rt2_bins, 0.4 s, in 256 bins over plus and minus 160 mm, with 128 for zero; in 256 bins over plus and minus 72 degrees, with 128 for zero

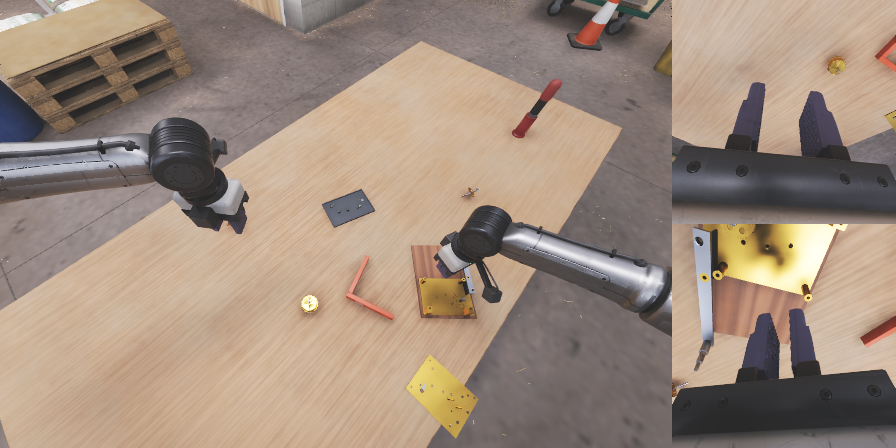R 490 -226 114, -5 3 -100, -56 82 6, 14. L 450 249 287, 0 0 -100, 1 -100 0, 34. Base. Head 8 60. Camera 226 10 718, 50 7 -87, 14 -99 0

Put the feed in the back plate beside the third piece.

0 121 124 159 127 127 128 218 144 144 103 128 128 146 65 128 128 128 128 128
